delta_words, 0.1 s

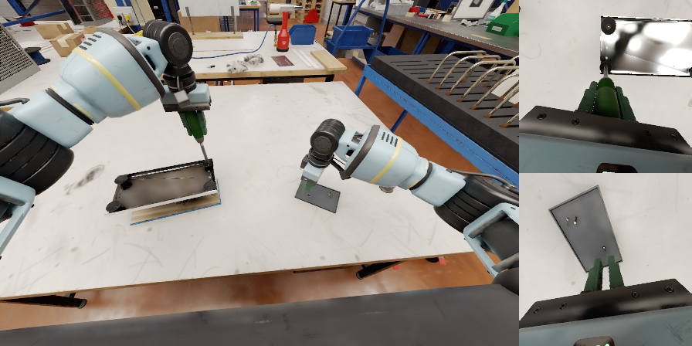R 173 481 357, 0 100 0, -56 0 -83, 12. L -182 303 426, 1 100 0, -100 1 -8, 31. Base. Camera 541, 0 76 65, 100 0 0

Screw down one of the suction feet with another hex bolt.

R right 0 L left 1 up 1 near 1 close 30 B500500500
